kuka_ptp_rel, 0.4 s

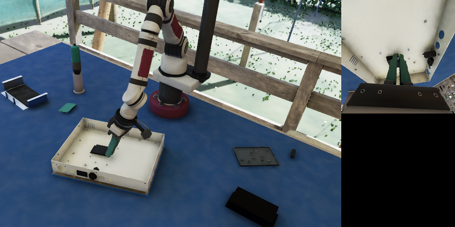R joints -14 40 112 -47 34 123, 401 21 40, 15 -28 -95, 99 11 12, 6. Camera 969 546 768, -71 -39 -58, -54 84 9

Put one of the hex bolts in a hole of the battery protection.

PTP_REL {A1 0.01, A2 0.72, A3 -0.15, A4 -0.50, A5 -0.55, A6 0.89}
GRIP(0.0)
